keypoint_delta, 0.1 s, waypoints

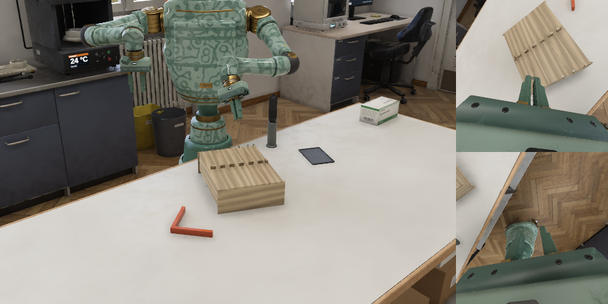R -354 542 1804, 0 100 0, -100 0 0, 32. L 36 616 1692, 18 77 -61, -82 45 34, 6. Base. Camera 834, 0 41 91, 100 0 0

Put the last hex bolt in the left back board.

R500500500500500500500500500 L416533477498502503495519522 B500501500
